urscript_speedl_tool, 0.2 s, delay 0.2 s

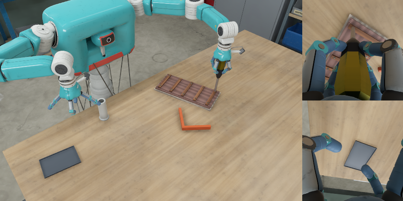R -307 723 741, 0 100 0, 12 0 -99, 46, tips 0 -30 111, 96 0 109, 0 29 111, -96 0 109. L 333 746 1026, 1 100 -1, 72 -1 -70, 26, tips 0 22 120, 21 0 121, 0 -18 120, -19 0 120. Base. Camera 903, 0 68 73, 100 0 0

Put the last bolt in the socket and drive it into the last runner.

speedl(in_tool([0.000, 0.000, 0.000, 0.00, 0.00, 0.00]), a=5) # right
rq_move(162) # right
set_thumb([0.000, 0.000, 0.000]) # right
set_index([0.000, 0.000, 0.000]) # right
set_middle([0.000, 0.000, 0.000]) # right
set_ring([0.000, 0.000, 0.000]) # right
speedl(in_tool([-0.003, -0.003, 0.007, 0.00, 0.00, 0.00]), a=5) # left
rq_move(231) # left
set_thumb([0.000, 0.000, 0.000]) # left
set_index([0.000, 0.000, 0.000]) # left
set_middle([0.000, 0.000, 0.000]) # left
set_ring([0.000, 0.000, 0.000]) # left
set_base([0.000, 0.000, 0.00])
